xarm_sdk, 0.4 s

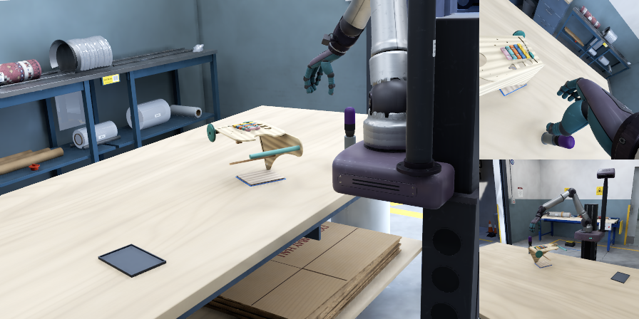R 471 -366 268, 0 1 -100, 100 -8 0, 66, tips 15 7 125, 21 87 125, 4 88 125, -13 88 122, -28 90 109. Base. Camera -508 1315 622, 59 -75 -28, -80 -60 -6
arm.set_servo_cartesian([471.2, -366.1, 268.3, -179.9, -0.5, 85.2])
arm.set_gripper_position(585)
arm.move_thumb(14.9, 6.6, 124.7)
arm.move_index(20.9, 87.4, 125.5)
arm.move_middle(4.3, 87.8, 125.4)
arm.move_ring(-12.8, 88.5, 122.0)
arm.move_little(-27.6, 89.9, 109.0)
base.move(0.0, 0.0, 0.0)

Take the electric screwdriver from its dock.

arm.set_servo_cartesian([439.9, -457.7, 240.5, -179.9, -0.4, 71.1])
arm.set_gripper_position(587)
arm.move_thumb(15.0, 6.3, 124.7)
arm.move_index(20.9, 87.4, 125.0)
arm.move_middle(4.3, 88.4, 125.1)
arm.move_little(-27.5, 90.6, 108.6)
base.move(0.0, -0.2, 0.0)
